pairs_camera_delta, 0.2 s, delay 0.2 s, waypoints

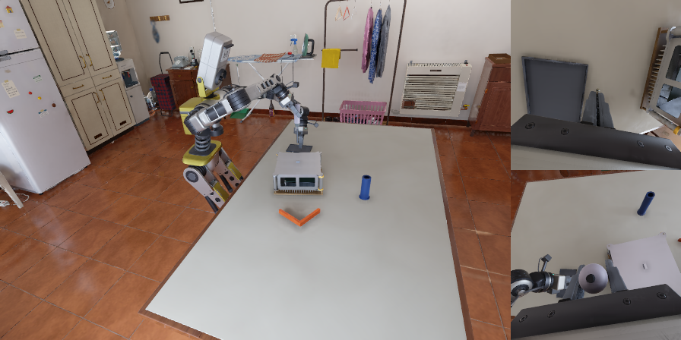R 225 -292 1516, 65 69 32, -15 53 -84, 35. L 275 -142 1775, -3 99 14, -43 11 -90, 2. Base. Camera 873, -9 -85 -52

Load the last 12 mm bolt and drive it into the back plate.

R: position x=-47 y=+10 z=+41 rotation rx=+0.2 ry=+2.5 rz=+1.8 grip=-20 | L: position x=-26 y=+1 z=-17 rotation rx=-22.9 ry=+28.7 rz=+5.2 grip=+2 | base forward=+0 left=+0 turn_left=+0.0
